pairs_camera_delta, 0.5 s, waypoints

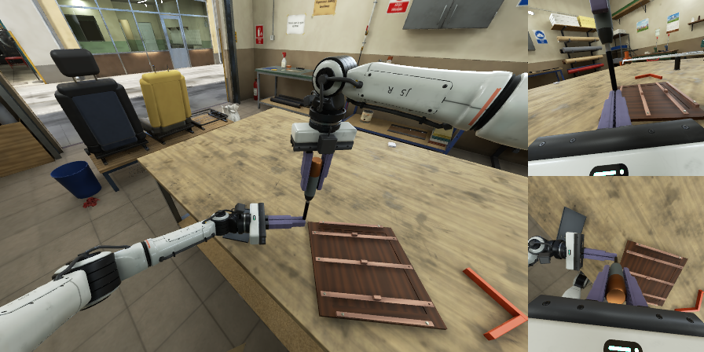R 128 23 478, 0 78 62, 100 -4 4, 30. L 120 149 575, 100 -1 6, 5 62 -78, 2. Base. Camera 1337, 0 -78 -62

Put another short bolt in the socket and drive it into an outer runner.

R: position x=+0 y=+2 z=+1 rotation rx=+0.1 ry=-0.1 rz=+0.2 grip=-30 | L: position x=+0 y=+2 z=+2 rotation rx=+0.0 ry=+0.2 rz=-0.2 grip=+8 | base forward=+0 left=+0 turn_left=+0.0
